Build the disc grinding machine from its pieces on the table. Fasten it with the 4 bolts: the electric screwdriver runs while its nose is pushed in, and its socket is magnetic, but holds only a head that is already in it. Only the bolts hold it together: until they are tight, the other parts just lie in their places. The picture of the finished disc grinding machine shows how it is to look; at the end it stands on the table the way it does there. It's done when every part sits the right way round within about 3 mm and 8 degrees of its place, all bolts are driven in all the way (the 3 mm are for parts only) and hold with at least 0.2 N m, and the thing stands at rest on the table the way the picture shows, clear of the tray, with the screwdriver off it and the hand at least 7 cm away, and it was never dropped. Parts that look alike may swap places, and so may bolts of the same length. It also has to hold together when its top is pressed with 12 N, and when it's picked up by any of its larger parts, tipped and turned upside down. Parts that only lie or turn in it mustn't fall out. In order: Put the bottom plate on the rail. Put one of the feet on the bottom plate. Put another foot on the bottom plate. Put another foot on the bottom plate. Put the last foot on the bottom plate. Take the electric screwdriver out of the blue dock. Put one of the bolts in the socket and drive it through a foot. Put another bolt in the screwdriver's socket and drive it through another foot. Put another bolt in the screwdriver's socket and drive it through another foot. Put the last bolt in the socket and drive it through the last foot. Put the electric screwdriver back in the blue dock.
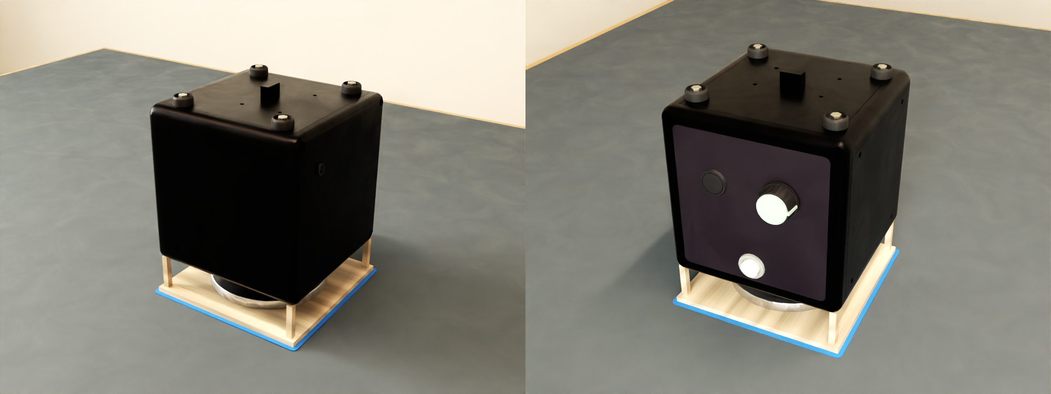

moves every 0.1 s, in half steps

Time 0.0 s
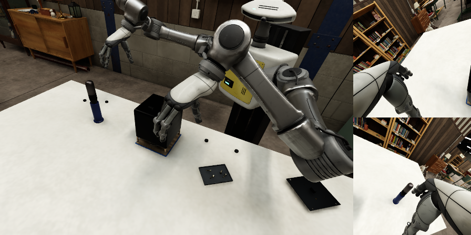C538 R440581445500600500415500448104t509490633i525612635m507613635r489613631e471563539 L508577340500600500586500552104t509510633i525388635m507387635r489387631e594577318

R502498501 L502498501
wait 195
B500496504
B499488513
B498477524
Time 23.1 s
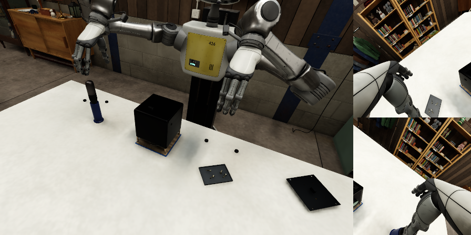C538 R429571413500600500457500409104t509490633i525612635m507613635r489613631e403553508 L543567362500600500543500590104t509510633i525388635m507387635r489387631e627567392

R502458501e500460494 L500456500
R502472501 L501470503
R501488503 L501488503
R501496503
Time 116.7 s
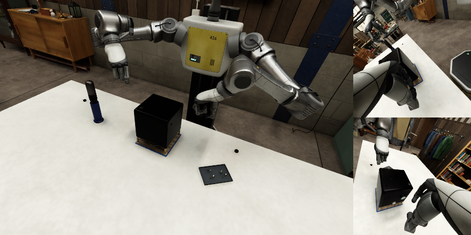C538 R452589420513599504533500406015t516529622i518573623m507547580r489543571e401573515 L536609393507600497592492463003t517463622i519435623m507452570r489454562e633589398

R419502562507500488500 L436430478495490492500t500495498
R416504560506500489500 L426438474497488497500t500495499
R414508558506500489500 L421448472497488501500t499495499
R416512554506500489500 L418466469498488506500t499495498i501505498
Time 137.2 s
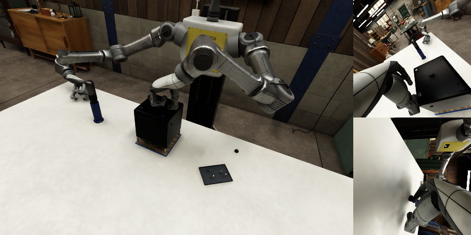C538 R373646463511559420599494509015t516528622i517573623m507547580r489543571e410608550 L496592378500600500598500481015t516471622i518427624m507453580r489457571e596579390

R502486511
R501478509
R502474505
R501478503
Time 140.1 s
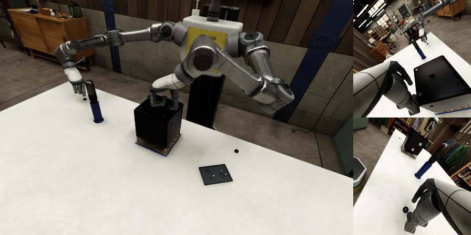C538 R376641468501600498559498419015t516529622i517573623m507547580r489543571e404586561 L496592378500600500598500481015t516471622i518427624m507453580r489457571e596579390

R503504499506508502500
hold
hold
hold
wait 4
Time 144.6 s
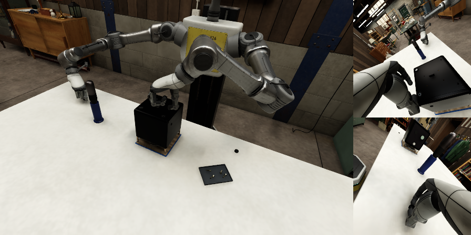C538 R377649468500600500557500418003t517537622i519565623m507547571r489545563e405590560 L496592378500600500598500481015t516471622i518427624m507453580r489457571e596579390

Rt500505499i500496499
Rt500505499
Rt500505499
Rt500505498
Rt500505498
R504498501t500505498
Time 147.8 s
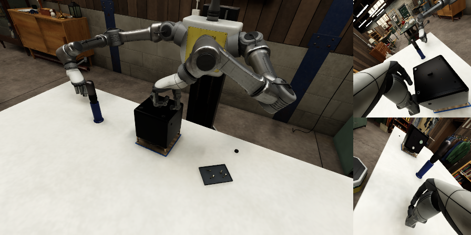C538 R378640468500600501559501419003t517537622i519565623m507548569r489545562e404585561 L499592378500600500598500481015t516471622i518427624m507453580r489457571e598579390

R526444486509494499500t500505498 L559500501502500501500
R537434482511490498500t500505498 L577508501507500498500
R544426478513488499500t500505498 L587516501511500498500
R552426475514488497500t500505498 L596524502517500496500
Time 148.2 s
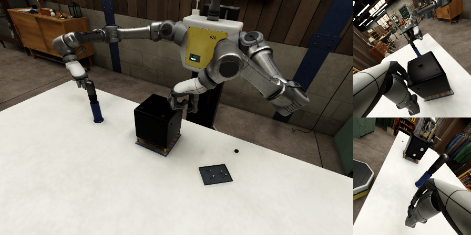C538 R386626463501599510564507424003t518537622i519565623m507548569r489545562e402579556 L515594378500600506598501482015t516471622i518427624m507453580r489457571e612582391

R557430472514488497500t500505499 L598528500519500494500
R560434471514486497500t500505499 L594532499521500495500
R561436469512486496500t500505498 L590538500521500495500
R566440465510486495500t500505498i501496499 L591546498521500495500
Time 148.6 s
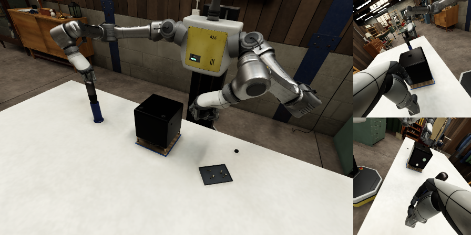C538 R399612457502598520572513432003t518538622i519564623m507548569r489545562e400575546 L535602378504598520598500482015t516471622i518427624m507453580r489457571e628586396

R571446465511486493500t499505498 L593550496523500496500
R577452467510488495500t499505498 L593556496523500496500
R579456466508488495500t499505498i500495498 L589560497521500495500
R579460466507486494500t499505498 L586564498522500493500
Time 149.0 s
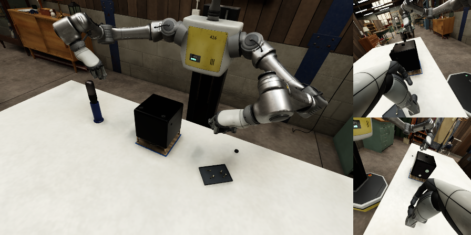C538 R416602449503596527579515441002t518538622i519564624m507548569r489545562e399574532 L555615378506593535598500482015t516471622i518427624m507453580r489457571e641590402

R580462464504486495500t499505498 L582568499524500494500
R582466464501488496500t499505498 L577574501523500496500
R584470465500488494500t499505498 L572576501519500494500
R582476464500488494500t499505498 L562574500517500496500
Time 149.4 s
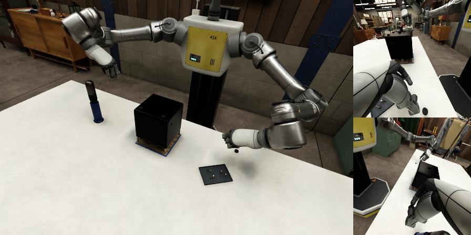C538 R433595441503596529585513449002t518538622i519564624m507548569r489545562e401575518 L572631378509586550598500482015t516471622i518427624m507453580r489457571e649596408

R579478461498488495500t499505498 L550568497514500497500
R581482462495486496500t499505498 L535556498510502497500
R584486463493486495500t499505498 L523542500505502498500
R584486463491488496500t499505498 L514528503
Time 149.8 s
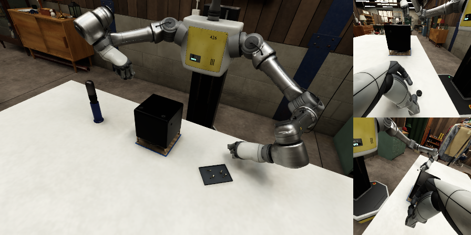C538 R451592431502596526590510458002t518538622i519564624m507548569r489545562e405576504 L579642377510582556598500482015t516471622i518427624m507453580r489457571e649600411

R586488464489486496500t499505498 L509516504501500498500
R587492467489486496500t499505498
R585498466488488498500t499505498
R585500466486486497500t499505498
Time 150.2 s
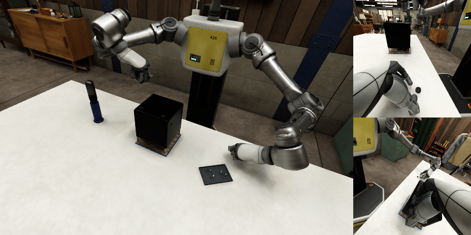C538 R470591422501598519594505467002t518538622i519564624m507548569r489545562e411578490 L579644377511582556598499482015t516471622i518427624m507453580r489457571e649601411

R585502468484486498500t499505498
R582504464484486498500t499505498
R580506464484488498500t499505498
R579512466483488500500t499505498
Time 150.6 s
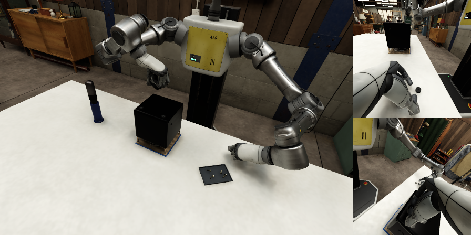C538 R488592413500600508597502477002t518538622i519564624m507548569r489545562e420581478 L579644377511582556598499482015t516471622i518427624m507453580r489457571e649601411

R578516469485490501500t499505498
R573520472487492500500t499505498
R563522474492494499500t499505498i501495498
R548524480t499505499
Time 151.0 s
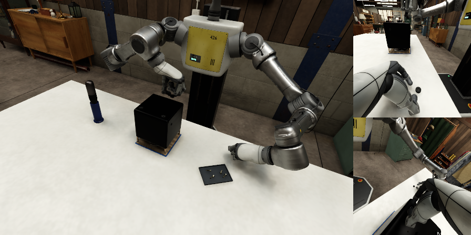C538 R504597406499600501599501483002t518538622i519564624m507548569r489545562e429584468 L579644377511582556598499482015t516471622i518427624m507453580r489457571e649601411

R533522487496500499500t499505499
R517516496t499505498
R506508500t499505498
R502502501t499505498
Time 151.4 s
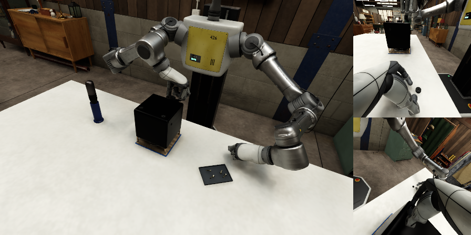C538 R507600404500600500598500483002t517537622i519564624m507548569r489545562e432586466 L579644377511582556598499482015t516471622i518427624m507453580r489457571e649601411

Rt499505498 L499498502
Rt499505498
Rt499505498
Rt499505498
Rt499505498
Rt499505498
Rt499505498
Rt499505498
Rt499505498
Rt499505498
Rt499505498
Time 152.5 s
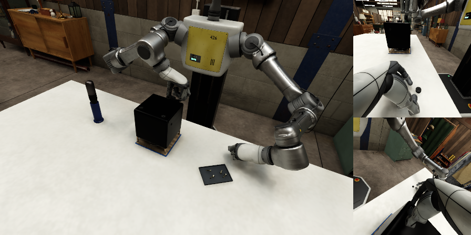C538 R507600404500600500598500483002t518537622i519564623m507548569r489545562e432586466 L579644377511582556598499482015t516471622i518427624m507453580r489457571e649601411

Rt499505498
Rt499505498
Rt499505498
Rt499505498
R499500502t499505498
R500502500t499505498
R502502501t499505499
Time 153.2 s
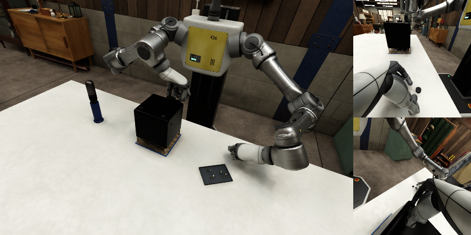C538 R508600404500600500598500483003t518537622i519564623m507548569r489545562e432586466 L579644377511582556598499482015t516471622i518427624m507453580r489457571e649601411

R501502503t499503499i500497499
R500502504t500501500i500499500
Rt500499500i500501500
hold
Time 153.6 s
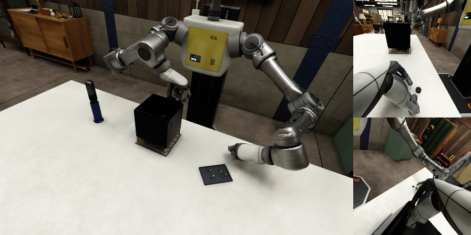C538 R508601404500600500598500483003t517537623i519564624m507548569r489545562e432587466 L579644377511582556598499482015t516471622i518427624m507453580r489457571e649601411

Rt500498500i500502500
Rt500498500i500502500m500500501r500500501
Rt499495500i499505500m500499505r500499505
Rt499493500i499507500m500500506r500499506
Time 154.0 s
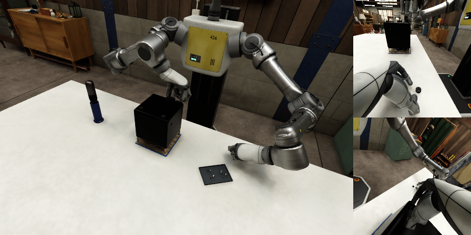C538 R508601404500600500598500483009t517533622i518569624m507547573r489545565e432587466 L579644377511582556598499482015t516471622i518427624m507453580r489457571e649601411

Rm500500507r500499506
Rm500500506r500499504
Rr500499503
hold
Rr500500501
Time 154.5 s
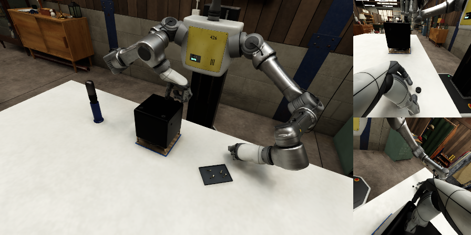C538 R508601404500600500598500483015t516529622i518573624m507547580r489543571e432587466 L579644377511582556598499482015t516471622i518427624m507453580r489457571e649601411

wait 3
R499498502
R499496502
R499492502
R499484502
R497476501
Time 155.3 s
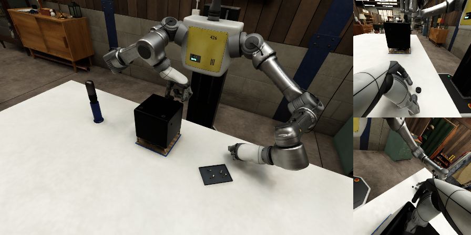C538 R508599404500600500598500483015t516529622i518573624m507547580r489543571e432586465 L579644377511582556598499482015t516471622i518427624m507453580r489457571e649601411

R498466499
R499462497
R498466499
R497478501
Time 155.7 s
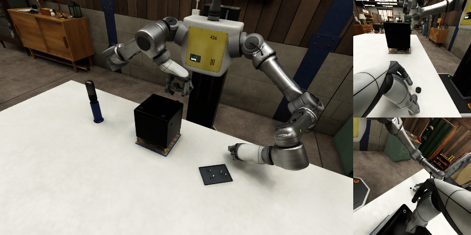C538 R508592403500600500598500483015t516529622i518573624m507547580r489543571e433581464 L579644377511582556598499482015t516471622i518427624m507453580r489457571e649601411

hold
R499496502
hold
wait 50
L499498504
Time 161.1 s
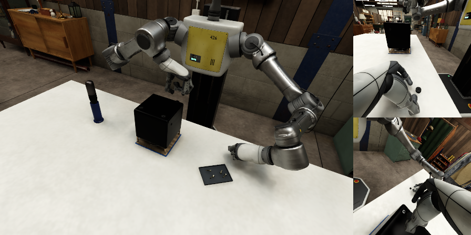C538 R508591403500600500598500483015t516529622i518573624m507547580r489543571e433580463 L579644377511582556598499482015t516471622i518427624m507453580r489457571e649601411

L499498508
L497500514
L498504523
L498506527
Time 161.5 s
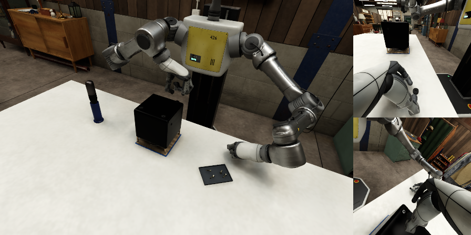C538 R508591403500600500598500483015t516529622i518573624m507547580r489543571e433580463 L579645380511582556598499482015t516471622i518427624m507453580r489457571e651601412

L498508523
L498510516
L499514508
L499512502
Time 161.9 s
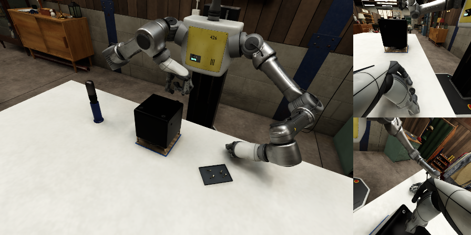C538 R508591403500600500598500483015t516529622i518573624m507547580r489543571e433580463 L579648383511582556598499482015t516471622i518427624m507453580r489457571e652603414

L499506502
L499502502
hold
hold
Lt500501500
hold
hold
Li499500500
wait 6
Lt500497500i500503500
Lt501495500i501504500
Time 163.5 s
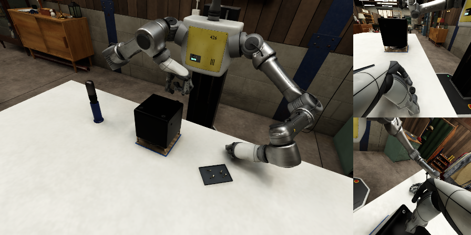C538 R508591403500600500598500483015t516529622i518573624m507547580r489543571e433580463 L579648383511582556598499482014t516471622i518428623m507453580r489457571e652604414

Li501504500
Lt501496500i501504500
Lt501496500i500504500
Lt501496500i500504500
